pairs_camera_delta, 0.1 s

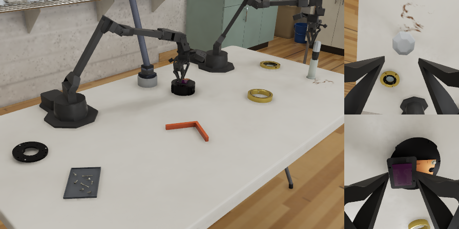R 47 -169 1724, 5 85 52, 29 -51 81, 46. L 728 -382 1918, -1 89 45, -51 38 -77, 60. Camera 703, 2 -89 -45

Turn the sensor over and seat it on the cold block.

R: position x=+0 y=+3 z=+2 | L: position x=+0 y=+0 z=+0 grip=+1
